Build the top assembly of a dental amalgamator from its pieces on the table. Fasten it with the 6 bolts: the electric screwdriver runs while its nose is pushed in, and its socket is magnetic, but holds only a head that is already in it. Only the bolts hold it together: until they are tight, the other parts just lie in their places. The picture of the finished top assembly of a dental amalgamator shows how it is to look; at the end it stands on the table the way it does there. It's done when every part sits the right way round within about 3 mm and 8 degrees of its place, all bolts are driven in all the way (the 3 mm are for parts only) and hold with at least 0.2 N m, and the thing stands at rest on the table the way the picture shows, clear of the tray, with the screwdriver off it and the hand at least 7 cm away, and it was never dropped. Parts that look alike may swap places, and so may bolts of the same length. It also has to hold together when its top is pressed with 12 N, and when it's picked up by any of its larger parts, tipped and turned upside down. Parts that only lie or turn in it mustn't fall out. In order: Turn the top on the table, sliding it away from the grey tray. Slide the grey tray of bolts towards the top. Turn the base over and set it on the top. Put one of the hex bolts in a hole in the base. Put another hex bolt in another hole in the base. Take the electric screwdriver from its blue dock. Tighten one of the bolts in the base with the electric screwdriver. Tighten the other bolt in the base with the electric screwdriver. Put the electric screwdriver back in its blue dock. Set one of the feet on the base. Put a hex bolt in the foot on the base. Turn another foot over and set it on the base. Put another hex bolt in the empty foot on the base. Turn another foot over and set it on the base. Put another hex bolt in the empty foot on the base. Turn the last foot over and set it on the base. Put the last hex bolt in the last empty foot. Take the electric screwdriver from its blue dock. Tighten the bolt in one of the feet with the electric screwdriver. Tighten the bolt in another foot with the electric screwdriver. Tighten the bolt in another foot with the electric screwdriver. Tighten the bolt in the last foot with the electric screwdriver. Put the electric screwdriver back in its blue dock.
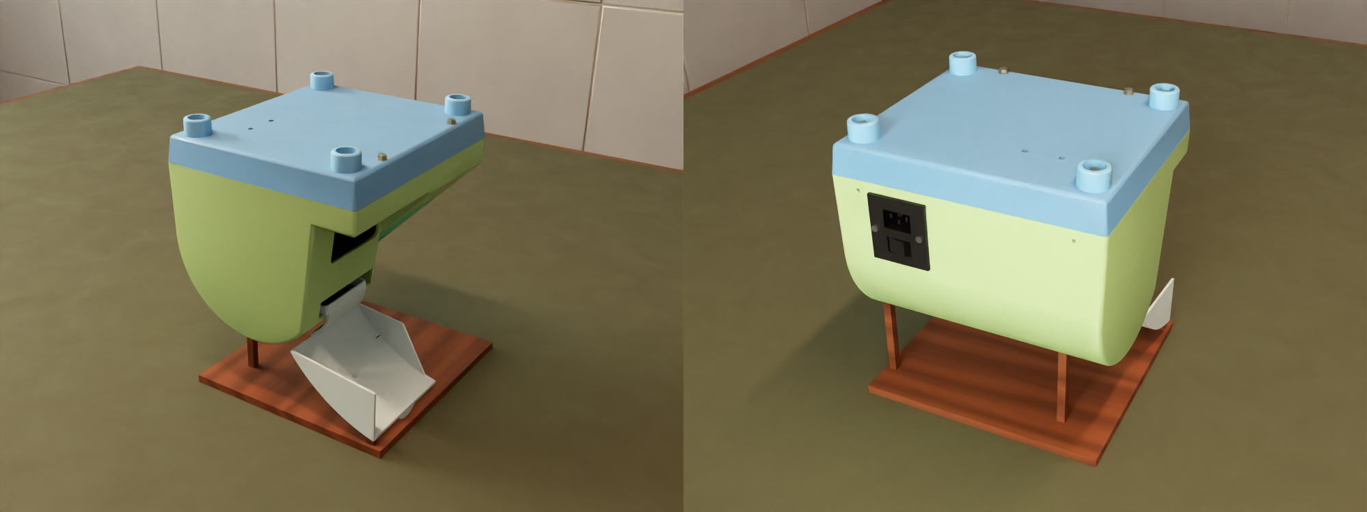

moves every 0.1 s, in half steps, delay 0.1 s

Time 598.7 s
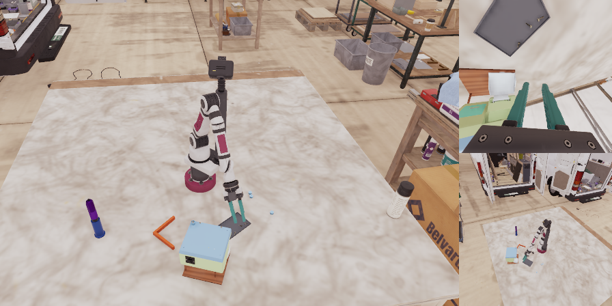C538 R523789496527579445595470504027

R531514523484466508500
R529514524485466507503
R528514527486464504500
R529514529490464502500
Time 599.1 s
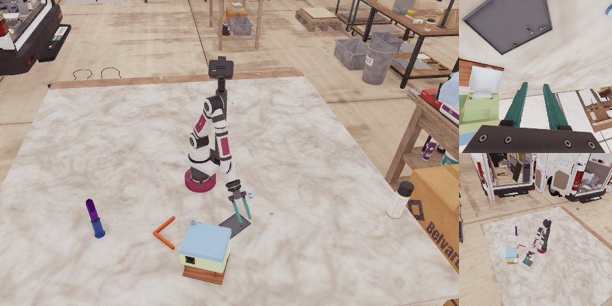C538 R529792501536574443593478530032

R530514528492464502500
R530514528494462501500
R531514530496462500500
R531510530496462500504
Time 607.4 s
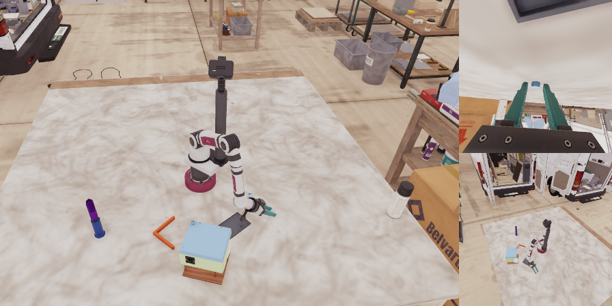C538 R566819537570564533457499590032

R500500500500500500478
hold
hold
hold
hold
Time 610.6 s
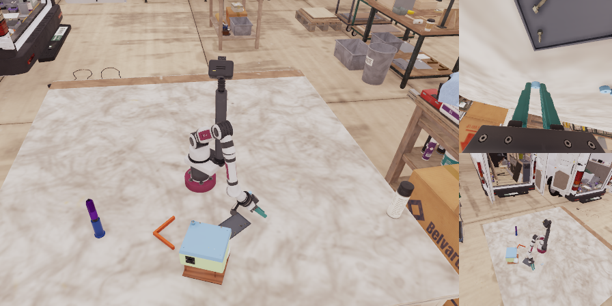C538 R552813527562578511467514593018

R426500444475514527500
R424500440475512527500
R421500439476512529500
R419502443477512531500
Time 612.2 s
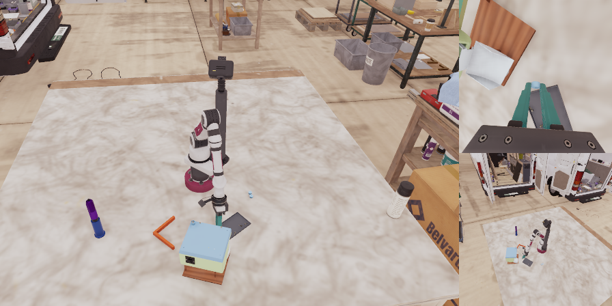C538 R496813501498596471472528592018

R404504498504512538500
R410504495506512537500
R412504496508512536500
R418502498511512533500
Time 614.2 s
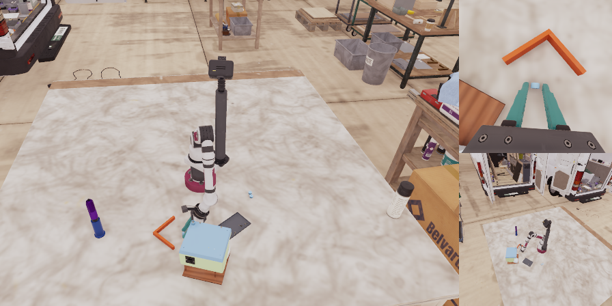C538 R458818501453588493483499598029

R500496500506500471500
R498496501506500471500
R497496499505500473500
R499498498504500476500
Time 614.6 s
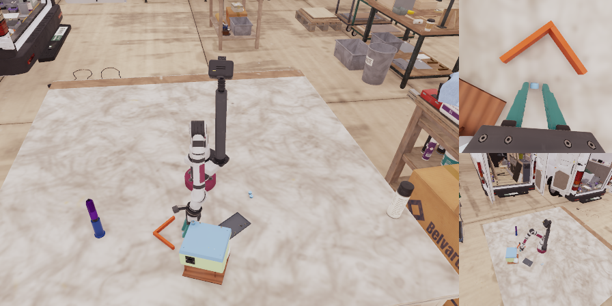C538 R458818501473596496482499598029

R500498500503500479500
R500498500503500479500
R500498500503500479500
R500498500503500479500
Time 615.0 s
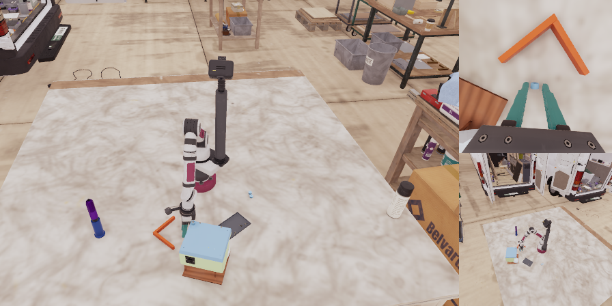C538 R458817501489599499482499598029

R498498501505500478500
R498500501504500476500
R499500498505500473500
R499498498506500471500
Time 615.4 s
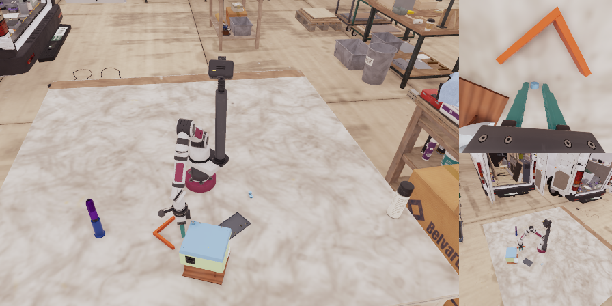C538 R458817501507600502483499598029

R499498498505500467500
R500500500505500467500
R499500498505498467500
R499500498504500470500
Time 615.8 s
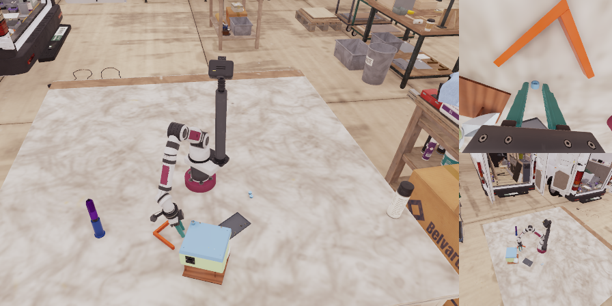C538 R458817500530595507483499598029

R500500500504500476500
R499502503502500481500
R499502503502500486500
R500502500501500488500
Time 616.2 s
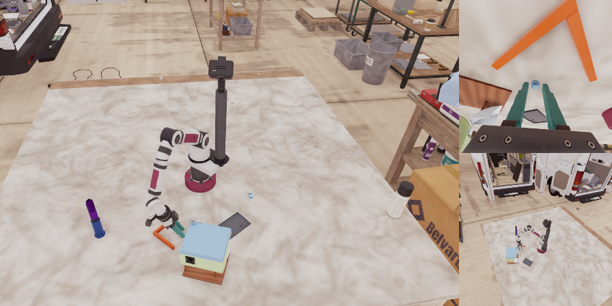C538 R458817500546588509482499598029

R500502500501500493500
hold
hold
hold
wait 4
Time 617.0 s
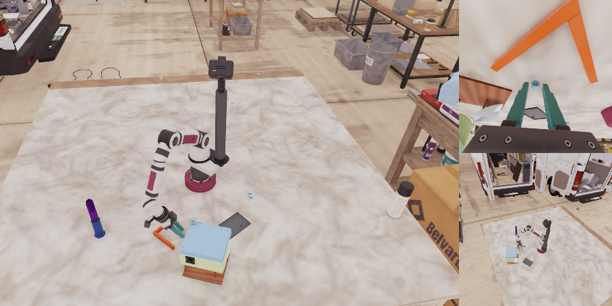C538 R458817500550586509482499598029

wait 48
R500504500
R499508498
R497508499
R498508501
R500506500
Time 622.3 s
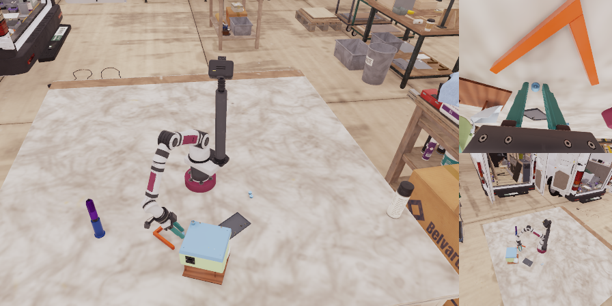C538 R457818500550586510482499598029

hold
hold
R500500500500500500481
hold
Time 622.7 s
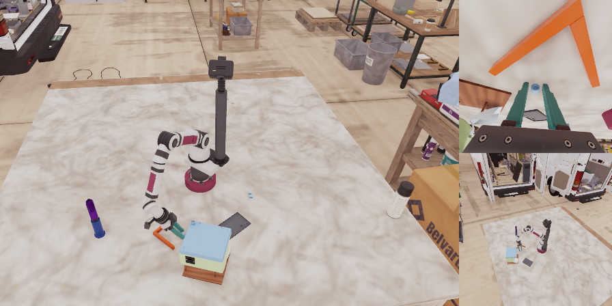C538 R457819500550586509482499598029

hold
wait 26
R499490498
R498472492503498501500
R496458478507494506500
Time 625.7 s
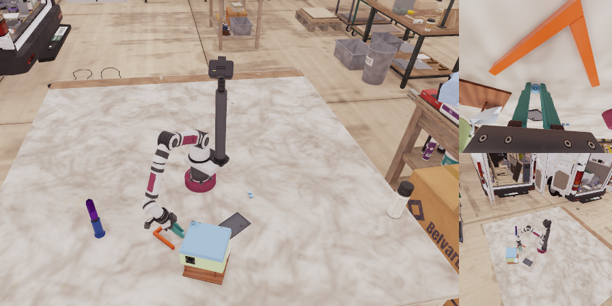C538 R457818500550586509482499598018

R493452455513490514500
R489452437516488521500
R485454430517488527500
R484454431513490529500
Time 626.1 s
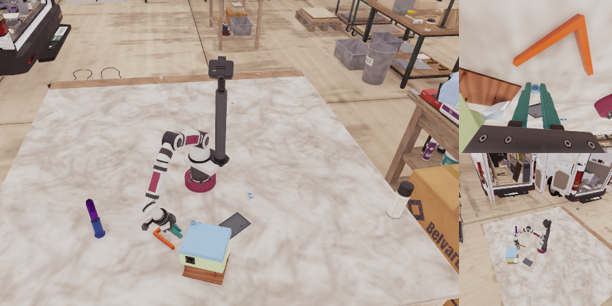C538 R455808491541589520476489597018

R481452434511490528500
R480448441507490525500
R479444450504490522500
R480442456501490522500
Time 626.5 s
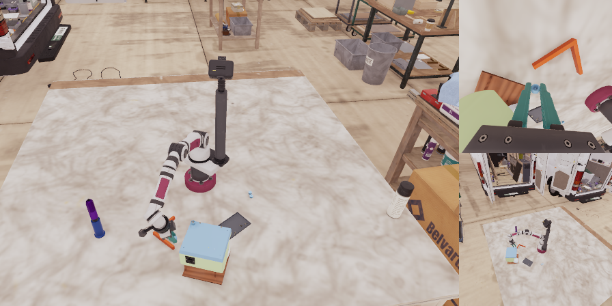C538 R451797477520593530473475593018

R484442461498490525500
R490446463496492530500
R496450467494496534500
R503454468490496535500
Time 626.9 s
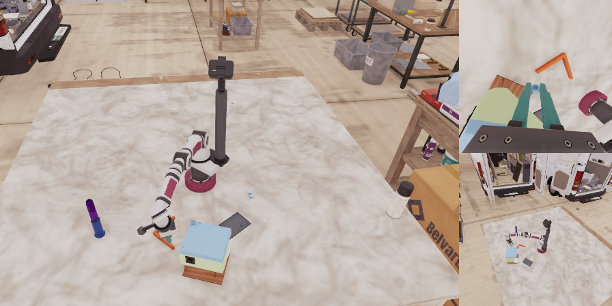C538 R448785469500595530472471591018

R507454468488496536500
R515450467486492533500
R529444462484484527500
R543444460483476521500
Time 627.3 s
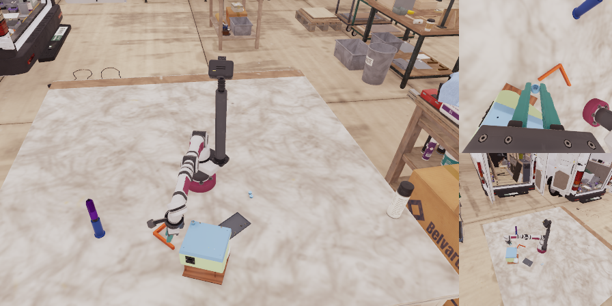C538 R449774462475594521475473593018

R554450460485470516500
R562458463487470515500
R567472465486474522500
R568484466484482527500
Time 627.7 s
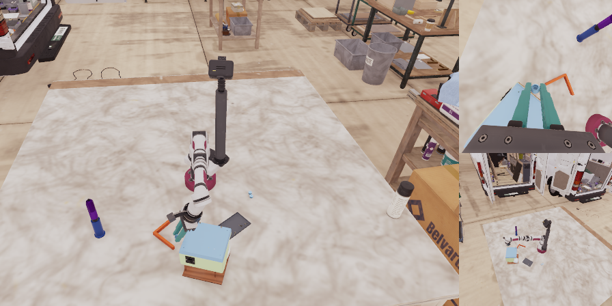C538 R460763454459591504460479589018

R564490471480490529500
R558496473480494529500
R559498475478494530500
R562498478475494527500
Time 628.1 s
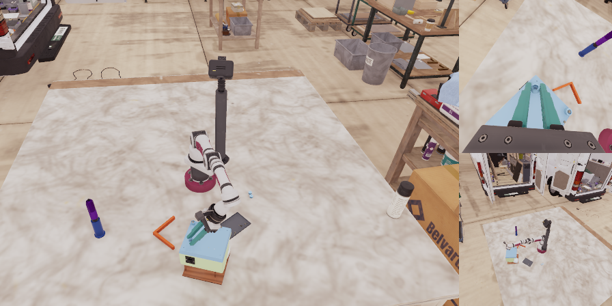C538 R474761447441580488456481588018

R565498479471492524500
R566500481472490521500
R565504483475488518500
R560510486477488513500
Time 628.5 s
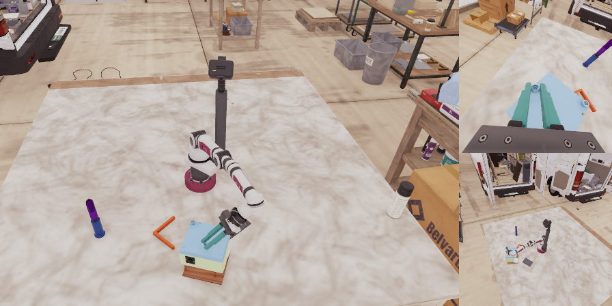C538 R488761443428563471455489588018

R550514488480488509500
R536516492485490507500
R522516494492494502500
R512514497497498499500
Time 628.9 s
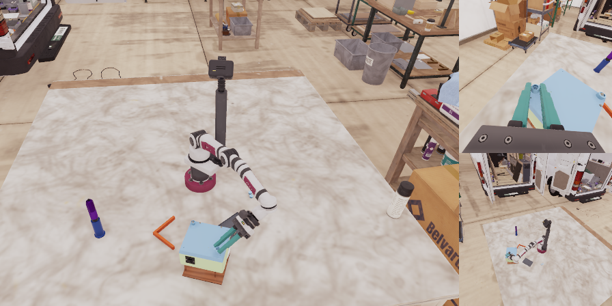C538 R498763441426551456448498585018

hold
hold
hold
R500502500
hold
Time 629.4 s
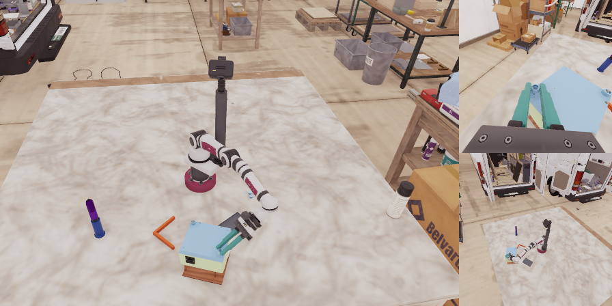C538 R500765440427551455447499585018

hold
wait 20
R500504500
R502516499
R502520499
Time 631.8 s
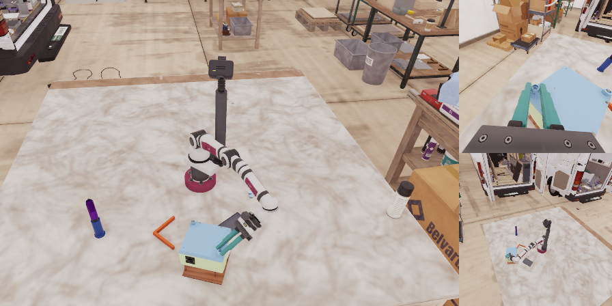C538 R500766440427551455447499585018

R502514499
R500510500
R500508500
hold
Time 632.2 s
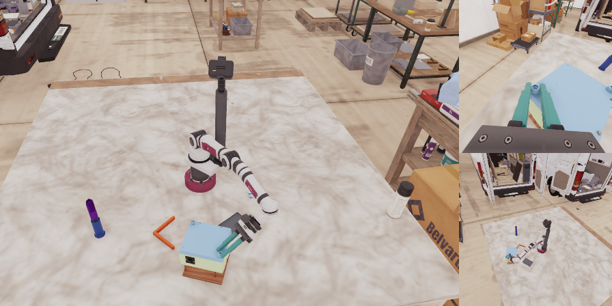C538 R500769440427551455447499585018

hold
R500500500498500501515
R500500500498500501507
hold
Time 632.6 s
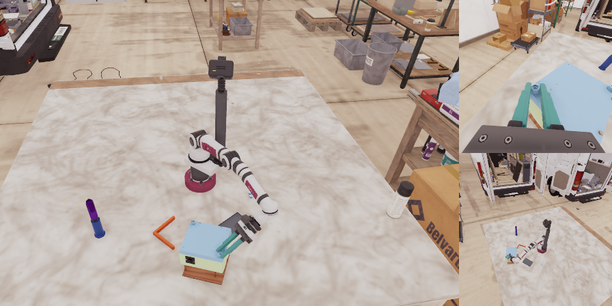C538 R500769440427551455447500585018

hold
hold
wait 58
R500498500
R500482500
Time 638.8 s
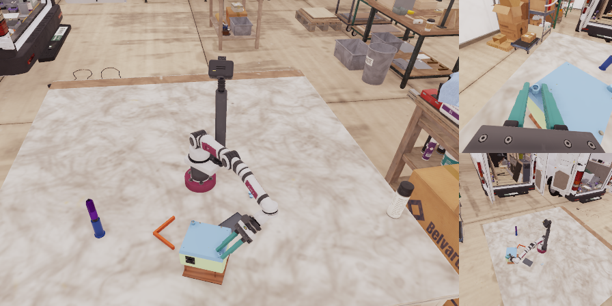C538 R500769440427551455447500585025

R504468500501498497500
R526474504503496488500
R549492511505494478500
R564516524506492471500
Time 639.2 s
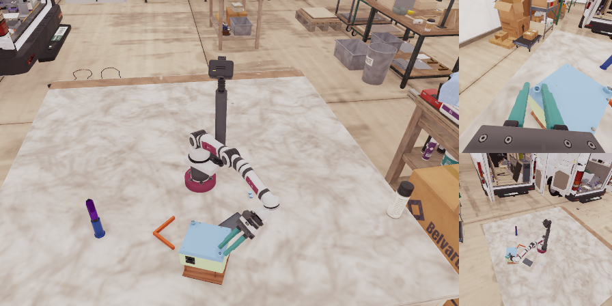C538 R504765441431556454446502584025

R565532536509492467503
R555540556514496467500
R541544576519500469496
R529546592522502472500
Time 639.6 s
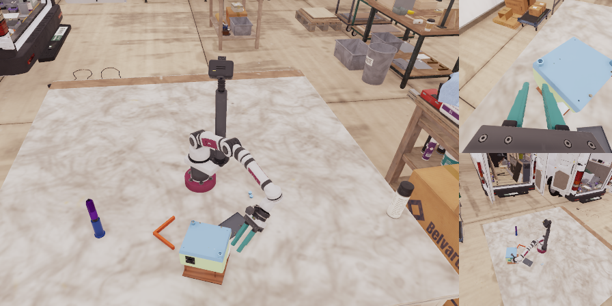C538 R516772450447573456443508582028

R522548600523504474491
R519552599521504475500
R521558594521504475500
R521560594522504472500
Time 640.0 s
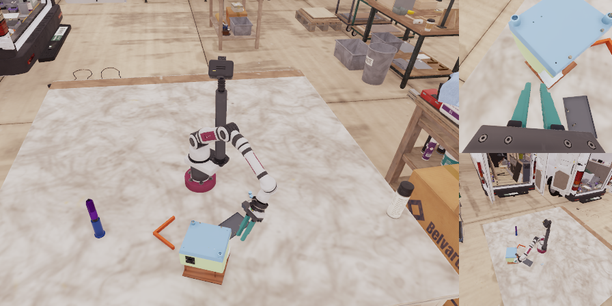C538 R521782471462587469446507584019

R520558592521506473496
R518556593519506474500
R517554594520506476500
R514552593520504476500
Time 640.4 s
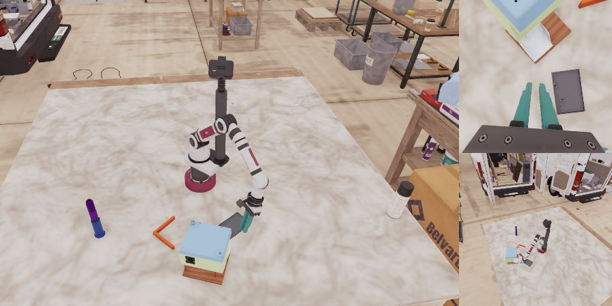C538 R526795491478596481450505587015

R512550589519504474500
R510546584516504477500
R507544574513504481503
R504540557510504484500
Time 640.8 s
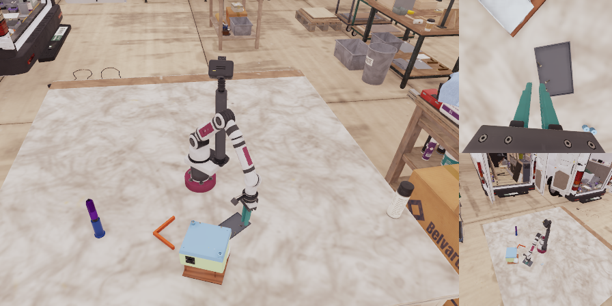C538 R528805509494600493453504588015

R501536541508504488500
R500530524506504493496
R499522512503502497500
R500512504
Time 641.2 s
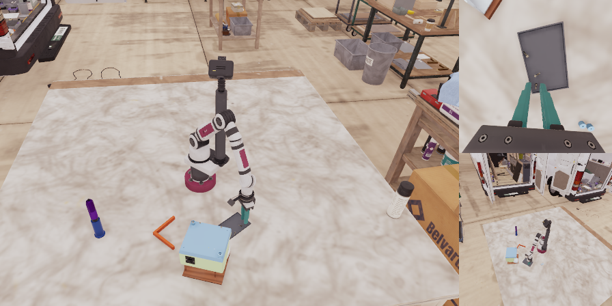C538 R529813517502600497456503590016

hold
hold
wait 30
R500502500500500500503
R502510499505500502500
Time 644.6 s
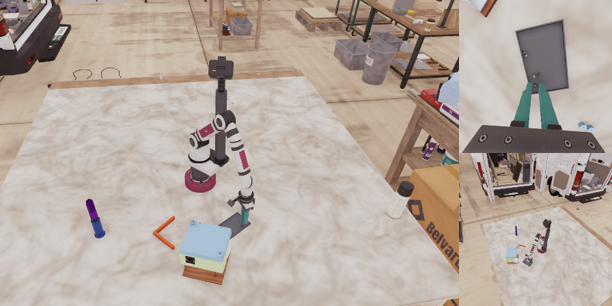C538 R529814517502600497456503590014

R502518499508502503496
R502520499
R499516498
R500510500500500500500
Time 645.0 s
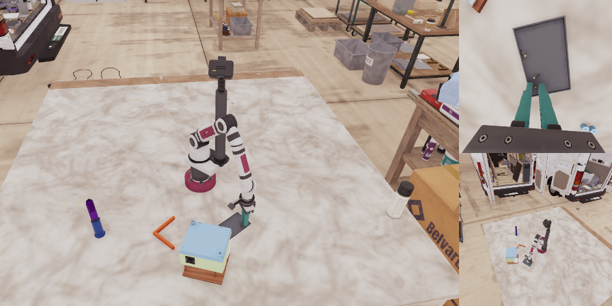C538 R529817517501600501457499590011

R500506500
hold
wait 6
R500500500500500500489
hold
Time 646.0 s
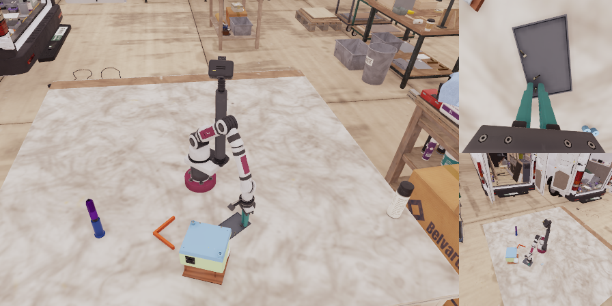C538 R529818517501600501457499590011

hold
hold
hold
R500500500
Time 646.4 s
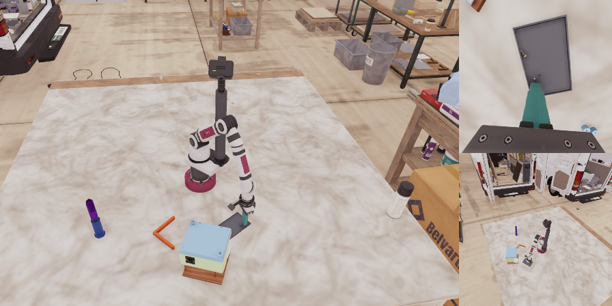C538 R529818517501600501457500590000

hold
hold
hold
hold
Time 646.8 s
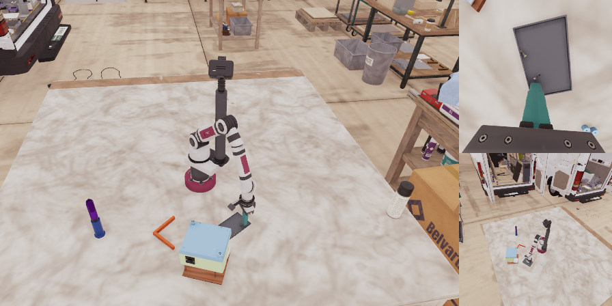C538 R529818517501600501457499590000

hold
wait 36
R500498500
R500492500
R500484500500500500514
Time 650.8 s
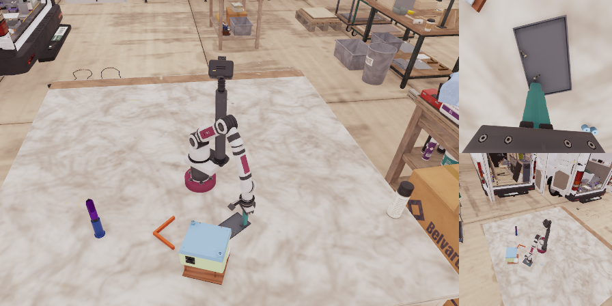C538 R529817517501600501457499590000

R500478500500500500510
R500476500500500500516
R500482500
R499488498
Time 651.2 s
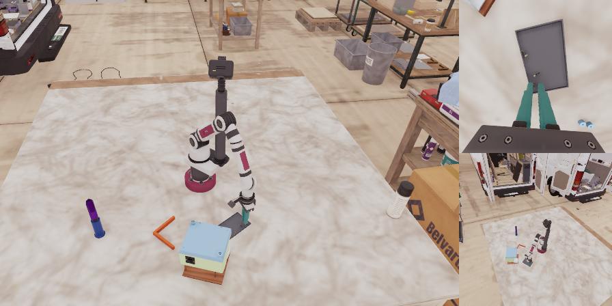C538 R529813517501600501457500590015

R500494500
hold
hold
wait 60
R500502500500498500504
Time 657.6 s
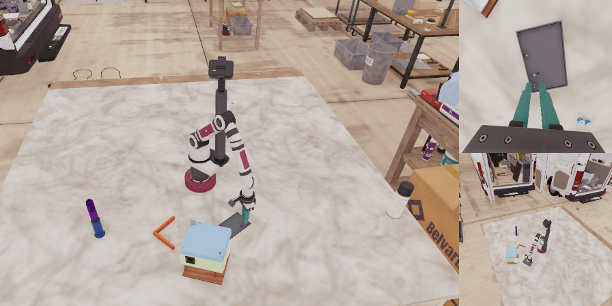C538 R529812517501600501457499590016

R500506500500494500500
R503508501500490500500
R503506503500490500500
R503504501500490500500
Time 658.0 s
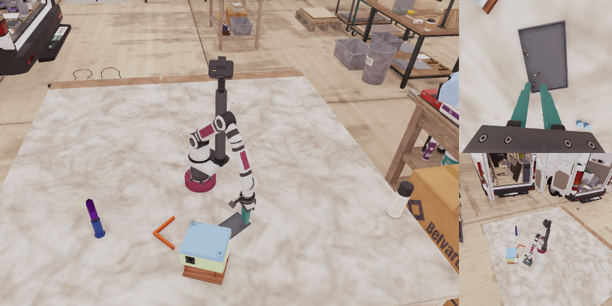C538 R529813517501600501452499588020

R501504502500488500500
R501504502500488500500
R501504502500490500503
R500504500500490500500
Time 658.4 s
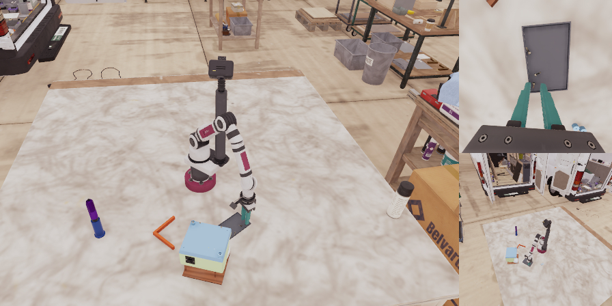C538 R530814517500600501445499584020

R500504500500488500500
R502504499500488500497
R503504501500488500500
R503506501500488500500
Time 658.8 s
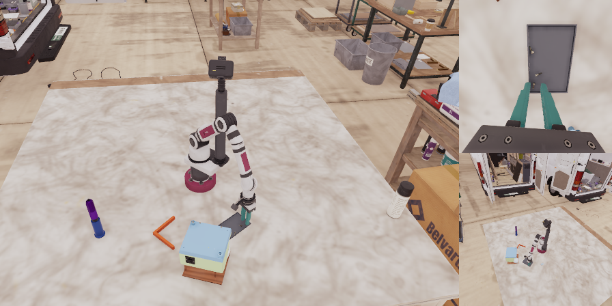C538 R530815517500600501438499579020

R503506501500490500500
R503508501500492500503
R501512502500494500500
R501514502500496500504
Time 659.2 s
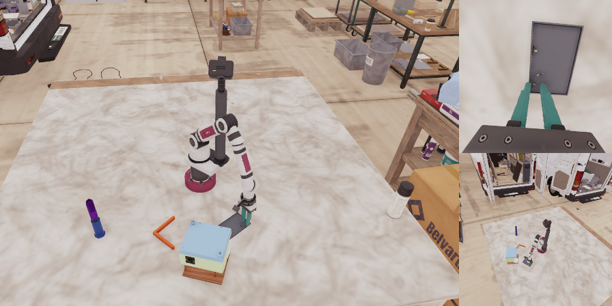C538 R530816518500600501433499574020

R500510500
R500506500
R497502503
R494500507
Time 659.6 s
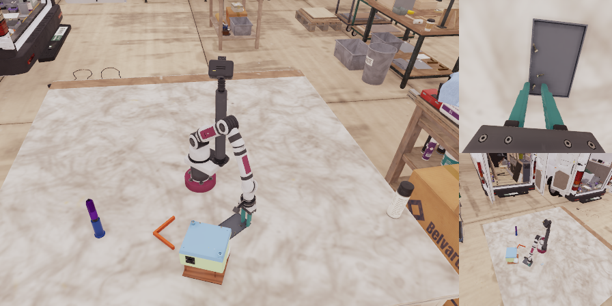C538 R530818518500600501432499573024

R494500507
R494500505
R494500507
R494500507
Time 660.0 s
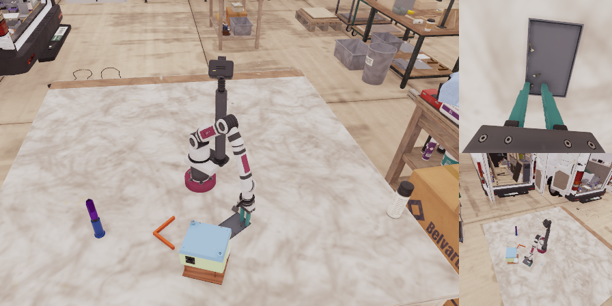C538 R529818519500600501432499573024

R494500507
R494496505
R497488503
R497482497
